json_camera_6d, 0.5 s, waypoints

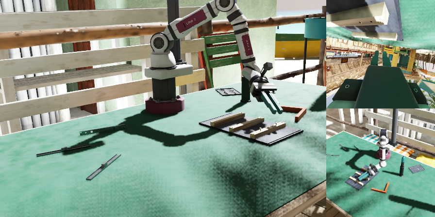R 379 6 1141, 15 61 -77, 98 0 19, 11. Camera 396, -5 -96 -26
{"arm": {"position": [0.379, 0.006, 1.141], "rotation": [-0.114, 0.790, 0.603, 0.982, -0.003, 0.190], "gripper": 0.011}}

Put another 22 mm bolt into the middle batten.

{"arm": {"position": [0.501, -0.034, 1.281], "rotation": [-0.433, 0.609, 0.665, 0.867, 0.080, 0.492], "gripper": 0.011}}
